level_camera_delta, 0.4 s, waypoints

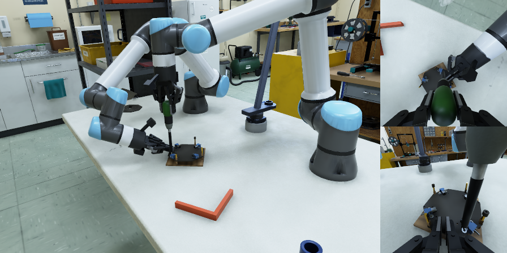R -114 491 978, 86 45 24, 24 5 -97, 6. L -96 313 948, 0 100 0, -82 0 57, 36. Camera 1295, -2 38 92, 100 5 0

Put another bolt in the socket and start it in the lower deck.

R499504500500500501502 L498501499500500500490
